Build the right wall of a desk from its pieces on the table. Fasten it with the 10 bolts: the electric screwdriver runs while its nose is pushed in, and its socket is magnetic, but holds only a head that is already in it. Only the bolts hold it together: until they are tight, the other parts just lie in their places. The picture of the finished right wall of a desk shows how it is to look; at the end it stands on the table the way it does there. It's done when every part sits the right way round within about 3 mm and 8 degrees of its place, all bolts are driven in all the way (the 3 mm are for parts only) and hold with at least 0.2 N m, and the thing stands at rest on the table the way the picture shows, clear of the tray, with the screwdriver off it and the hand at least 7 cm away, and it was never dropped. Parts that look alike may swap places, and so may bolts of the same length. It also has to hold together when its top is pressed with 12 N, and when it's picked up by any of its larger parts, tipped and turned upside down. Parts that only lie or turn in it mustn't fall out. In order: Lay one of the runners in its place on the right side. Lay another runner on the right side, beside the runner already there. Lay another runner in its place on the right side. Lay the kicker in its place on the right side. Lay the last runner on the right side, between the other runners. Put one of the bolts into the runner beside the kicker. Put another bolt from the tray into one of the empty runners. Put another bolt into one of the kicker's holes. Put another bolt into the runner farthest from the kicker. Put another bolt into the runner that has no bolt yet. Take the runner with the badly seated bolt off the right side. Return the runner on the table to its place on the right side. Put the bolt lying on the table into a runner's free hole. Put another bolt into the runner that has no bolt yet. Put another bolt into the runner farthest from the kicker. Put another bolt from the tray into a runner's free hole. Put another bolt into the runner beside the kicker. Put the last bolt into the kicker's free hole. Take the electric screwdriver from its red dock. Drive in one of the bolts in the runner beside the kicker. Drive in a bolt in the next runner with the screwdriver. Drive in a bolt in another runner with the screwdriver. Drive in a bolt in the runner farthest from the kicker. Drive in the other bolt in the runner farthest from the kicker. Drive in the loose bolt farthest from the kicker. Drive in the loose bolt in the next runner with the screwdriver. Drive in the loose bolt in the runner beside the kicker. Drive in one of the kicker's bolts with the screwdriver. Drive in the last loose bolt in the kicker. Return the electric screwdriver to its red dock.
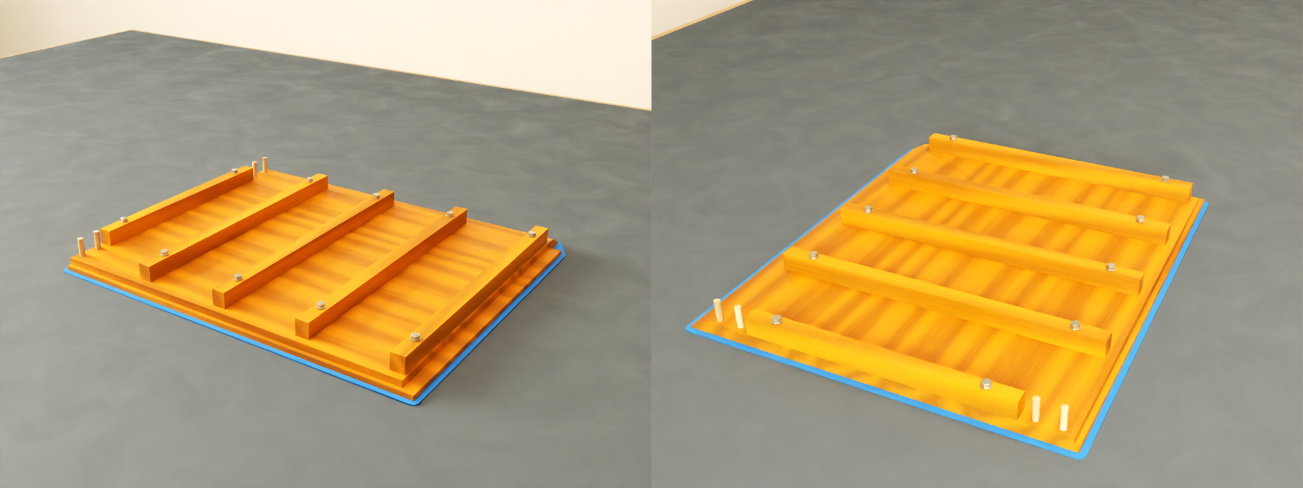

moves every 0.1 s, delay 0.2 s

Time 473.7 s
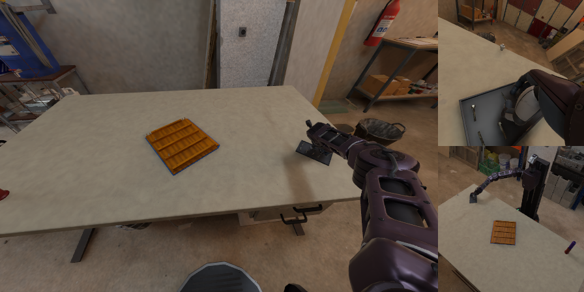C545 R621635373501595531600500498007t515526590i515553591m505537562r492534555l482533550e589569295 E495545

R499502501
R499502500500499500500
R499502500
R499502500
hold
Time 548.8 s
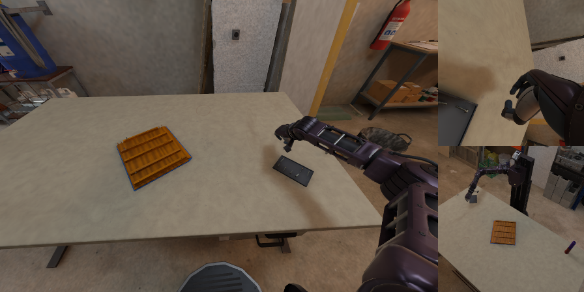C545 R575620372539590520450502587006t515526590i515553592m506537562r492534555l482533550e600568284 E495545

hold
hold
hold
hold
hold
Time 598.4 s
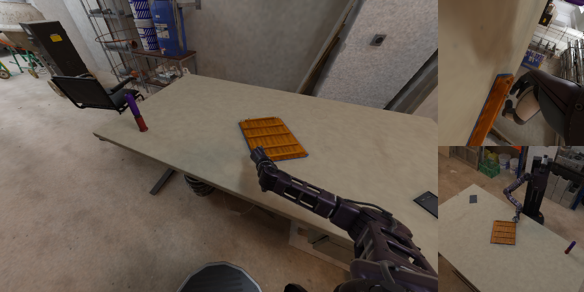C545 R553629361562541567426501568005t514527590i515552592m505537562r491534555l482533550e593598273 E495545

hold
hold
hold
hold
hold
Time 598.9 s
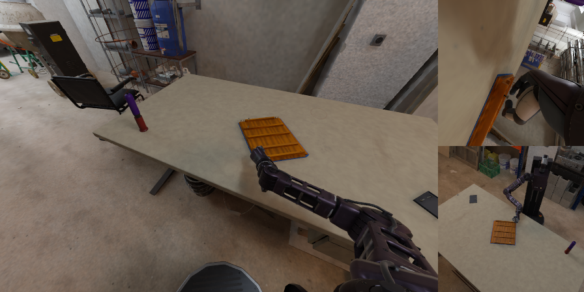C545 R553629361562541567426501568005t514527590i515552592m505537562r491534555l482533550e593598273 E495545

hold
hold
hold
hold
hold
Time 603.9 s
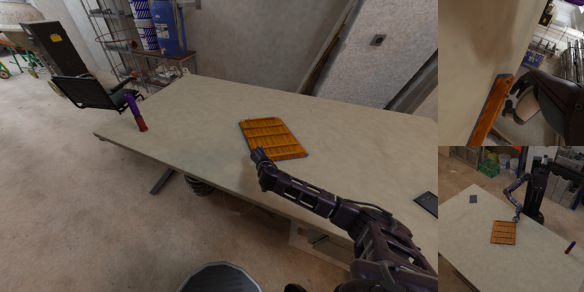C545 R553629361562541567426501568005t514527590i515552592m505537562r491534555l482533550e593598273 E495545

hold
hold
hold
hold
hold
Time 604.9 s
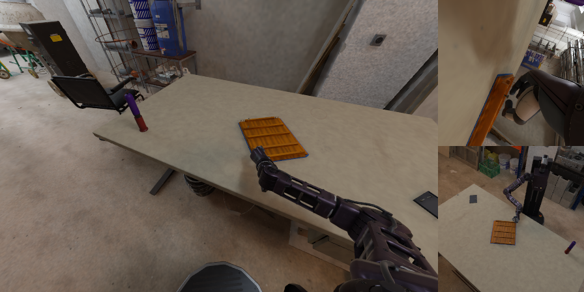C545 R553629361562541567426501568005t514527590i515552592m505537562r491534555l482533550e593598273 E495545

hold
hold
hold
hold
hold
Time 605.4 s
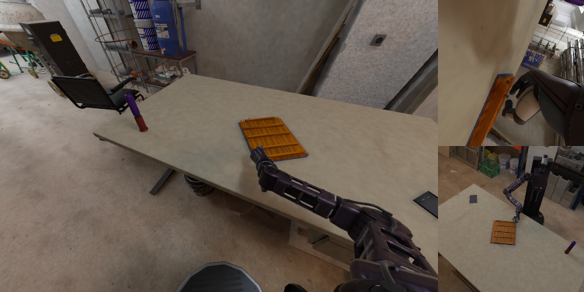C545 R553629361562541567426501568005t514527590i515552592m505537562r491534555l482533550e593598273 E495545

hold
hold
hold
hold
hold
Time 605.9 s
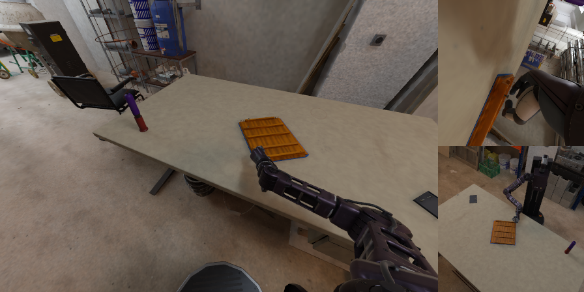C545 R553629361562541567426501568005t514527590i515552592m505537562r491534555l482533550e593598273 E495545

hold
hold
hold
hold
hold
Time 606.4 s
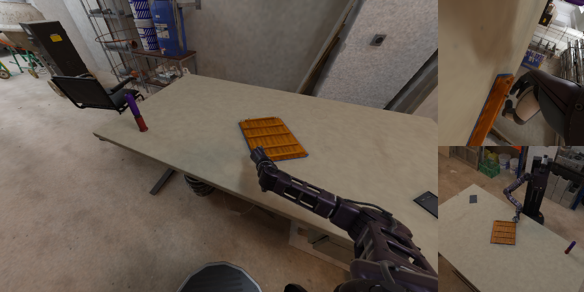C545 R553629361562541567426501568005t514527590i515552592m505537562r491534555l482533550e593598273 E495545

hold
hold
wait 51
R499499500
R499496500
R500492500499500500500
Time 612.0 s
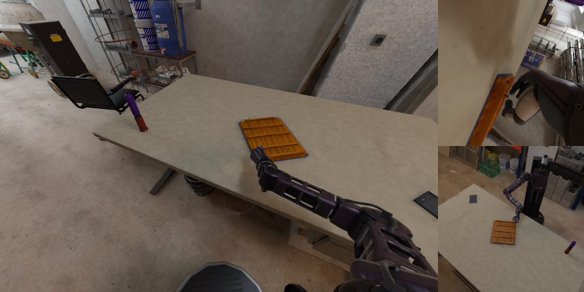C545 R553629361562541567426501568005t514527590i515552592m505537562r491534555l482533550e593598274 E495545

R500489499498500502500
R500487499496500504500t500499500
R500487500492501506500
R501489501489501509500
R501492500487500511500
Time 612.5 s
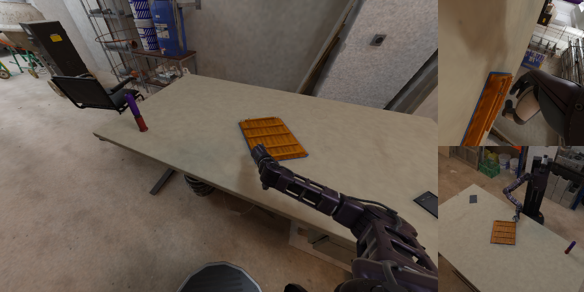C545 R553624361560547565426501568005t514527590i515552592m505537562r491534555l482533550e595595275 E495545

R501495499486500512500i499501500
R502496499486501512500
R503497499486500512500
R504497499485500513500
R504497499486500513500
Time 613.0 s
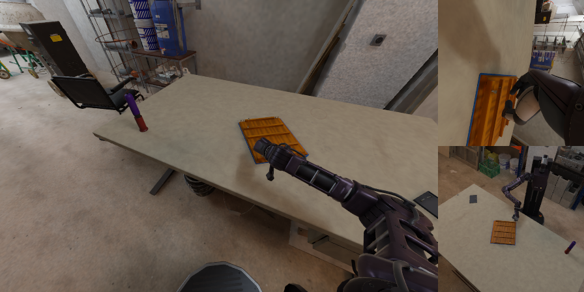C545 R553622360548572549427503568007t514526590i515553592m505537562r491534555l482533550e598587277 E495545

R503498499488500511500
R502498499490499509500
R501498499493499507500
R500499499495500504500
hold
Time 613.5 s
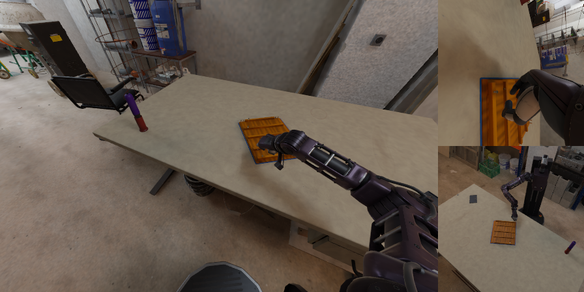C545 R555622359531590532425502567007t514526590i515553592m505537562r491534555l482533550e600582278 E495545

hold
hold
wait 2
B501497498
B502491492
B504482483
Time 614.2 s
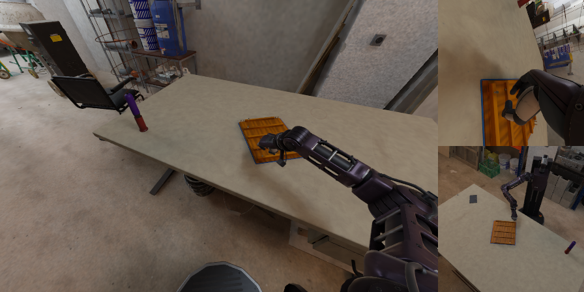C545 R555622359529591529426503567007t514526590i515553592m505537562r491534555l482533550e600582279 E495545

R502500500500500501500 B506473475
B507464468
B509456461
B510450455
B510445451
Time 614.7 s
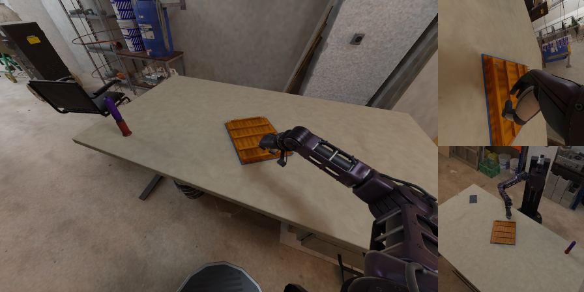C546 R555622359529591529426503567007t514526590i515553592m505537562r491534555l482533550e604582278 E495545

B510442448
B511439445
B512439445
B511440446
B511443448
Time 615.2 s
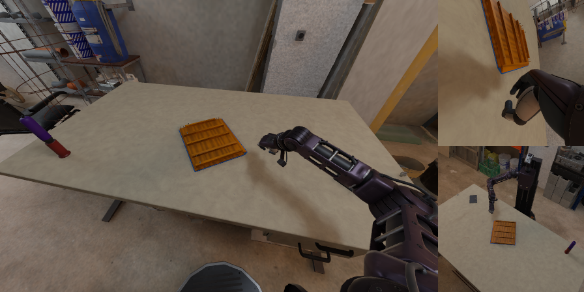C545 R555622359528592529426502567007t514526590i515553592m505537562r491534555l482533550e605582278 E495545

B510445451
B510450455
B508457461
B507464468
B506472475
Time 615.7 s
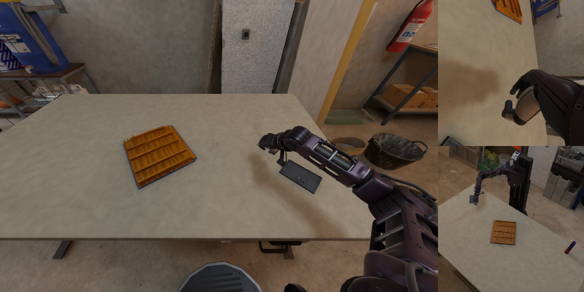C546 R554622359528592529425502567007t514526590i515553592m505537562r491534555l482533550e602582278 E495545

B504482483
R498499499 B502491491
hold
hold
hold
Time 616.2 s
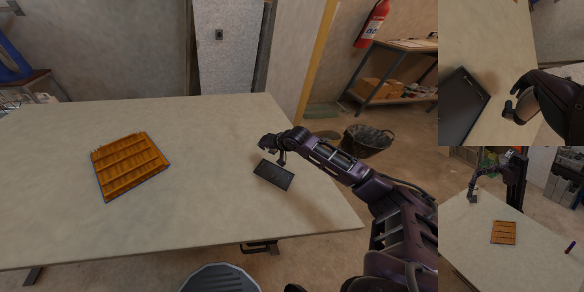C546 R554622359528592529425502567007t514526590i515553592m505537562r491534555l482533550e599582279 E495545

hold
hold
hold
hold
hold
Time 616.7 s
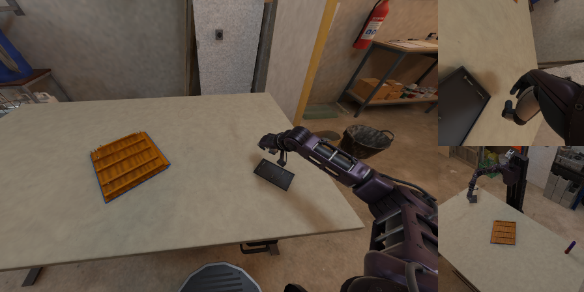C545 R555622359529591529425502567007t514526590i515553592m505537562r491534555l482533550e600582279 E495545

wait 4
R500499499498500502500
R500499499496500504500
R500499500494501506500
R500500500491501508500
R501501500488501510500
R501501500487501511500
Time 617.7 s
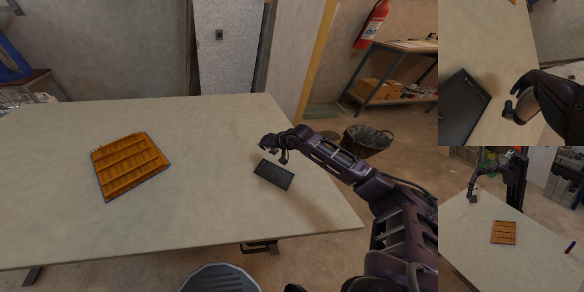C545 R555622359522595522426502567007t514526590i515553592m505537562r491534555l482533550e599581280 E495545

R501501499487501512500
R501502499487501513500
R502502499487501513500
R503503499488501512500
R503504499488500512500
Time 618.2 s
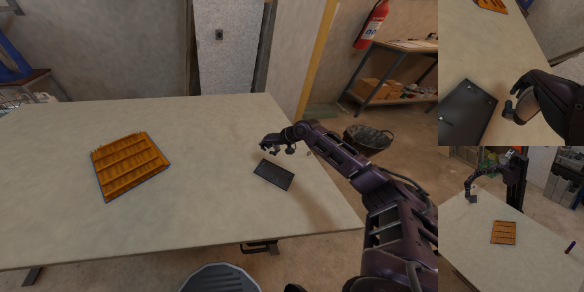C545 R555623358498600495427501568007t514526590i515553592m505537562r491534555l482533550e596582283 E495545

R502506500490500511500
R500510499492500508500
R500514498494501505500
R499515498497501503500
R499513498
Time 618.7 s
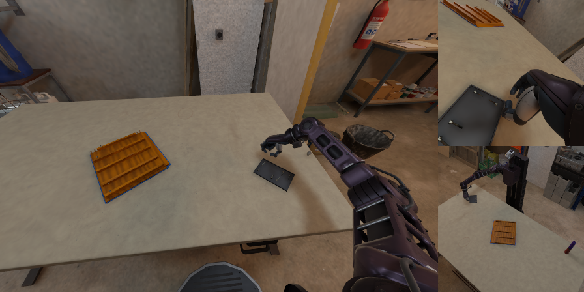C546 R556627357481596479427500568007t514526590i515553592m505537562r491534555l482533550e592585287 E495545

R499510499500500500500
R500507499
hold
hold
hold
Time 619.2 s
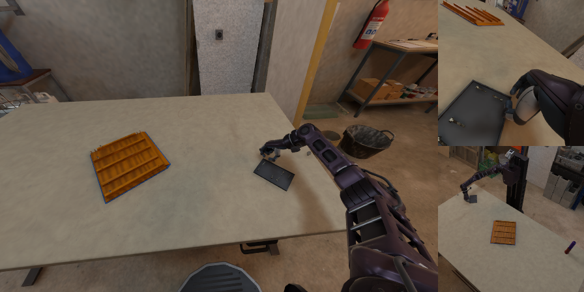C546 R556633357478595478427500568007t514526590i515553592m505537562r491534555l482533550e590587287 E495545

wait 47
R498500498
R498501497
R498502497500501500500
R497502497
R496502496500501500500
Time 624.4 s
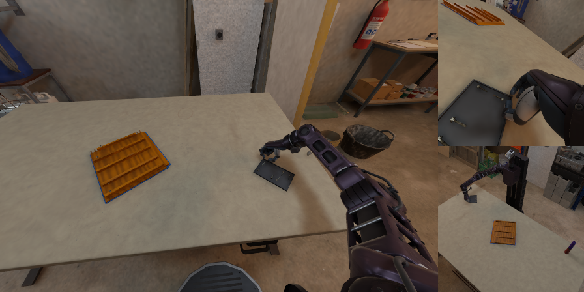C545 R555633356478595478427500569007t514526590i515553592m505537562r491534555l482533550e591587286 E495545

R496502496500501500500
R496502496500501500500
R496502496500501500500
R496502496500501500500
R497502497500501500500
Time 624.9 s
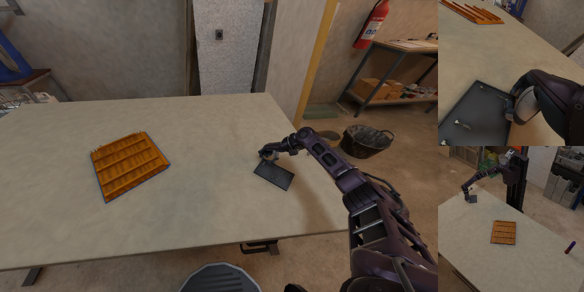C545 R554635355478595478429500570007t514526590i515553592m505537562r491534555l482533550e592588284 E495545

R498502498
R498502498
R498502498
R499501499
hold
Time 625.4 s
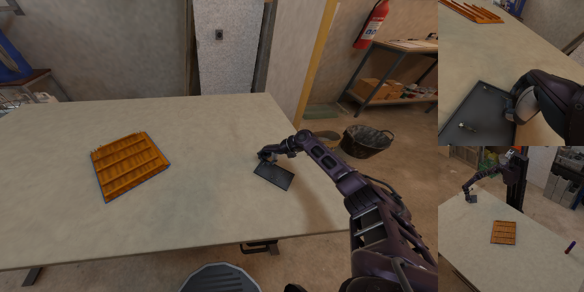C545 R553636354478595478429500571007t514526590i515553592m505537562r491534555l482533550e592589283 E495545

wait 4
R499500500
R499501499
R499501499
hold
hold
R500501499
Rt500502500i500499500
R501501497t501504499i501496499m500500498r500500498l500500499
R502501496t501505498i501495498m500500497l501500498
R503501496t501504498r500500498
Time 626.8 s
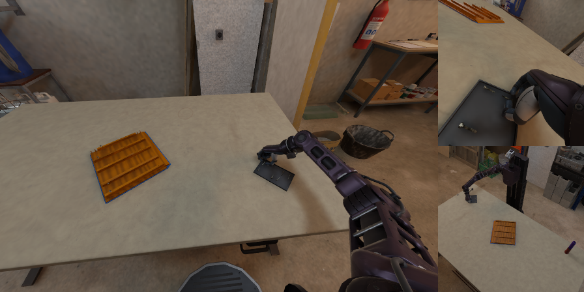C545 R553637353478595478429499571005t514527590i515552591m505537562r491534555l482533550e592589283 E495545

R502499497t500503499i500497499m500500497r500500498l501500498
R502499497m500500497r500500498l500500498
R501500497t500502500i500498500r500500498l500500498
R500501498t500503500i500498500m500500497r500500498l500500498
Rt500498502i500503502m500500505r500501503l499500503
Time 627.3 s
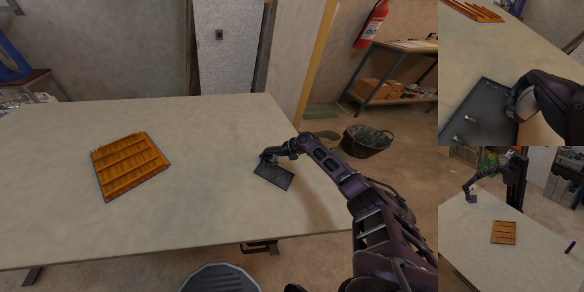C545 R555637352478595478429500571000t515532589i516547590m505537557r491534552l483533546e594589282 E495545

R499501500i499503502m500500506r500501503
Rt500500501i500500501m500500505r500500504l500500504
Rt500504498i500497499m500500499r500499500l500501500
Rt500505498r500500498l501501498
R499500500t500504498i500497499m500500497
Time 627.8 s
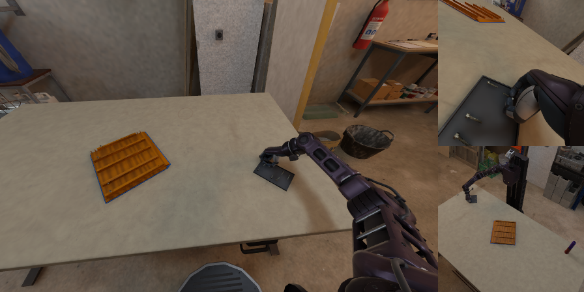C545 R555638352478595478429499571000t515532590i516546590m505536561r491534555l482533549e593589282 E495545

Rm500500497r500500498l501500498
Ri500497499r500500498l500500498
Rt500503499m500500497r500500498
Rr500500498l500500498
hold
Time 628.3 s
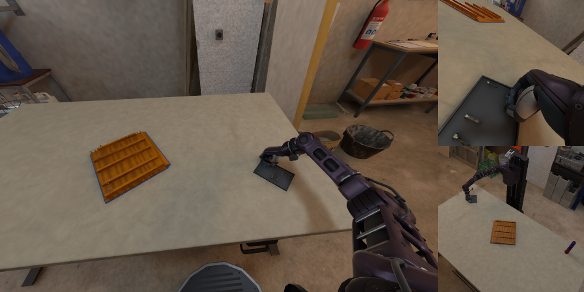C545 R555638352478595478429500571000t515534589i516545590m505536557r491534551l482534546e593589282 E495545

Rt500501499i500499499
Rt500499500i500501500m500500501r500500501l500500501
Rt500498500i500502500
R500500499500501500500t500498501i500502501m500500506r500500505l500499505
Rt500502500i500499500
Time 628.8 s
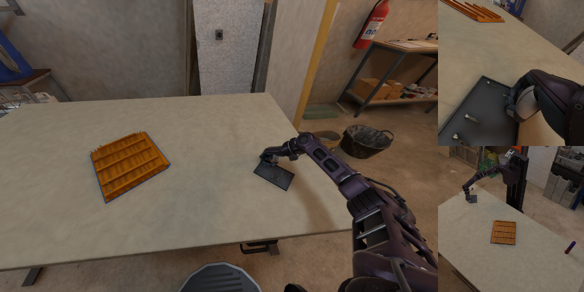C545 R555638352478595478429500571000t515533589i516545590m505536556r491534551l482533546e593589282 E495545

R499500499t500505498i500496499m500500502r500500501l500500501
Rm500500497r500500498l501500498
Rm500500497
Rm500500497r500500498l501500498
Rm500500497r500500498l500500498
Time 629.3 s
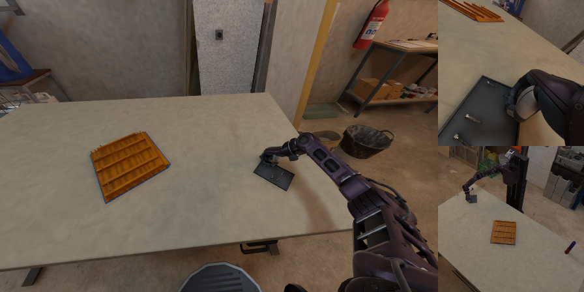C545 R555638352477595479430499571000t515534589i516545591m506536558r492534552l483533547e594589282 E495545

R500499500r500500498l500500498
Rm500500497r500500498l500500498
Rt501503499
Rt500501500i500499500m500500501r500501500l500501500
Rt500499500i500501500r500500501l500500501
Rt500497500i500503500
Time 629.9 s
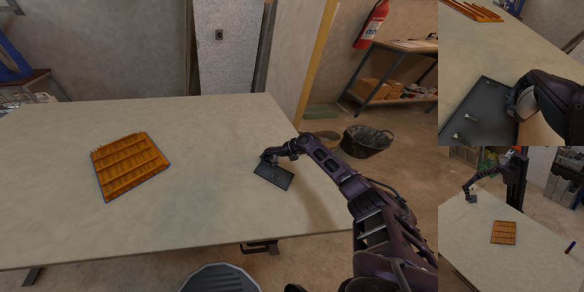C545 R555638352477595478430500571000t515534590i516545591m506536554r492534550l483533544e594589282 E495545

R499500499t500499500i500500501m500500507r500499505l500500505
Rt500503499i500497499m500500506r500500504l500500504
Rt501506498i501495498m500501501r500501500l500501501
Rm500500497r500500498l500500498
Rm500500497r500500498
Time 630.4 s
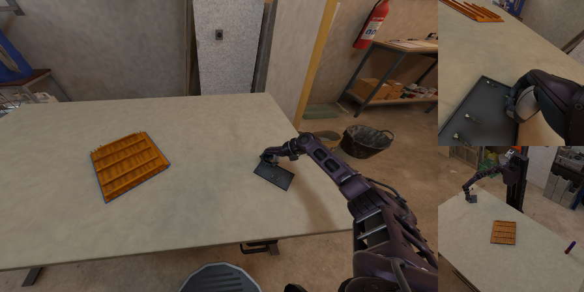C545 R555638352477595478430500571000t515533589i516545591m506536561r492534554l482533549e594589282 E495545

Rm500500497r500500498l500500498
Rr500500498l500500498
Rm500500497r500500498
Rr500500498l500501498
R499498500t500503498i500497498m500500498r500501498
R500496500t500503499i500497499m500501499
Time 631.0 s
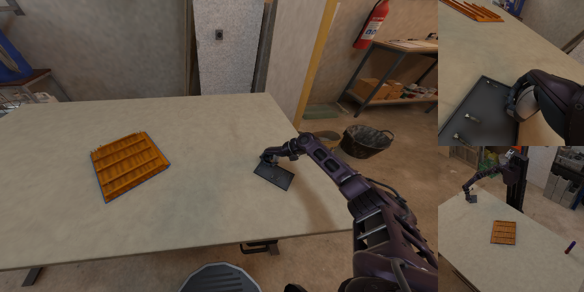C545 R555638352477595478430500571000t515534590i516545591m506536555r492534550l482533545e594589282 E495545

R500494499
R500492499t500502499i500498499r500501500
R500490500m500500501
R500490500l500500501
R500492499t501503499i501497499
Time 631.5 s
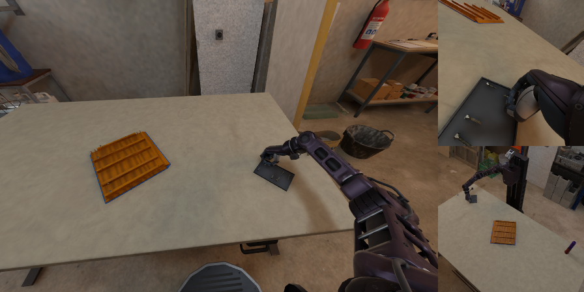C545 R555635352477595478430500571000t514534590i516545591m506537554r492535548l482534544e594588282 E495545

Rm500500501r500500501
hold
Rm500500501
hold
hold
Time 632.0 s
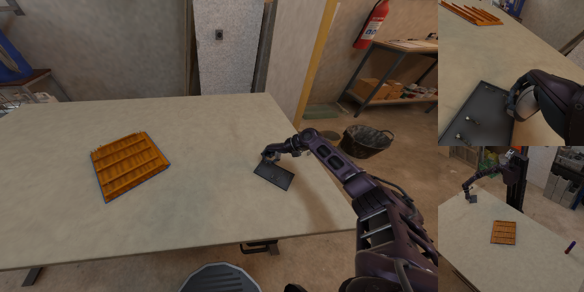C545 R555633352477595479430500571000t515534590i516545592m506537555r492535549l482534545e595587281 E495545

R499499500
hold
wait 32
Ri500498499
hold
hold
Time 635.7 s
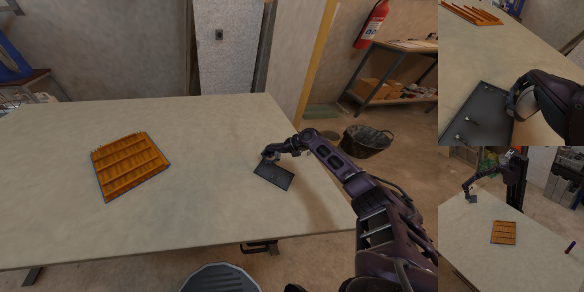C545 R555632352477595478430500571000t515534590i516545592m506537556r492535550l482534545e595587282 E495545

R499497499
R499494499
R497489500501500499500
R494485502502500498500
R490482506504499496500
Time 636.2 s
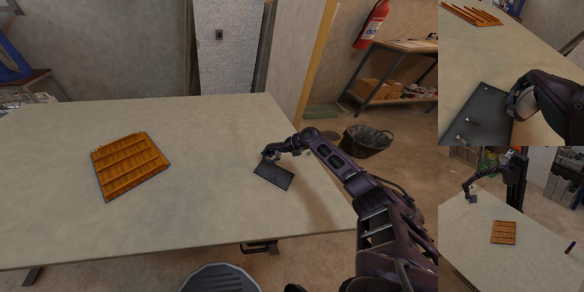C545 R555630352478595479430500572000t515534590i516545592m506537556r492535550l482534545e595587282 E495545

R487481510506499494500
R480484514509499491500
R475488519512499488500
R473491521513498487500
R473493519513498487500
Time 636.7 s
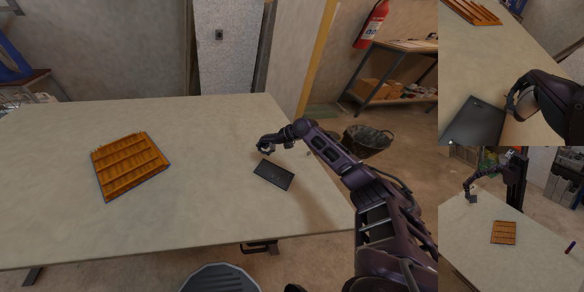C545 R546622361494600494429500570000t515534590i516545592m506537556r492535550l482534545e592584287 E495545

R476494517514499488500
R478494516515498488500
R480495514514498487500
R482496513514498487500
R484496511513498489500
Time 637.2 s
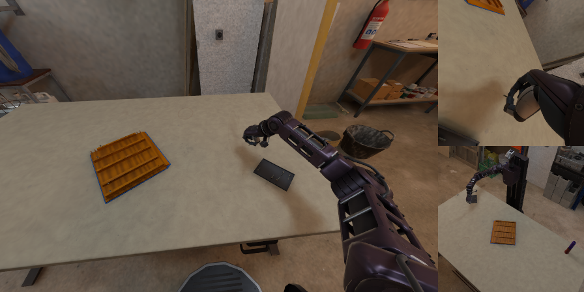C545 R536619370515597516427500568000t515534590i516545592m506537556r492535550l482534545e584584294 E495545

R486496509511499491500
R490497506509499493500
R493498504506499495500
R496500502503500497500
R498500500502500498500
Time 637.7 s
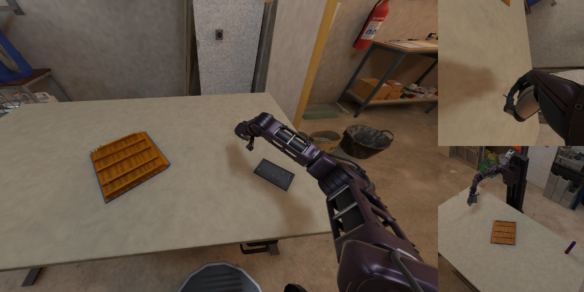C545 R530618376530589534425500566000t515534590i516545592m506537556r492535550l482534545e579585297 E495545

Rt501503498
R500499499500500500500
hold
hold
R499499499
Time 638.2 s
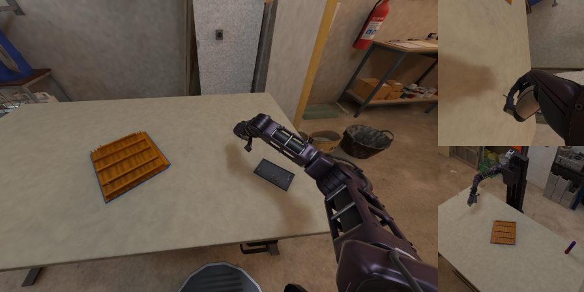C546 R530618376531588535425500566000t515534590i516545592m506537556r492535550l482534545e579585297 E495545

B500505500
B499515500
B497526501
B496536501
B496545501
B495553501
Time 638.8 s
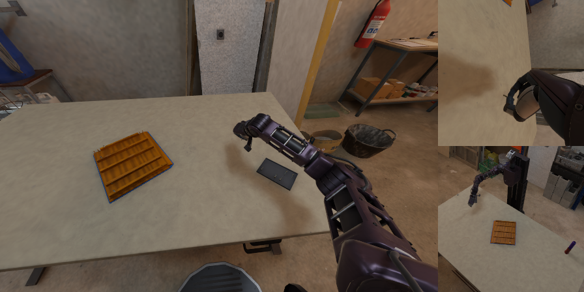C546 R529618376531588535425500566000t515534590i516545592m506537556r492535550l482534545e576585297 E495545

B495558501
B494563501
B494566502
B494567502
Rt500503498 B494567502
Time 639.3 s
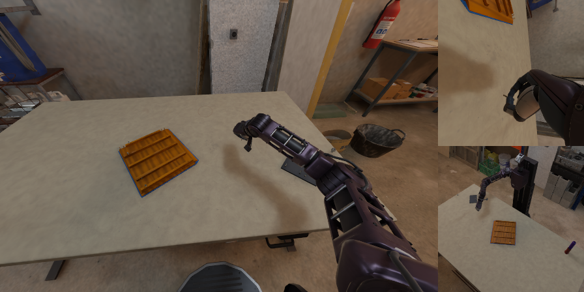C546 R530618376531588535425500566000t515534590i516545592m506537556r492535550l482534545e575585296 E495545

B494565501
B494560501
B495554501
B495547501
B496539501
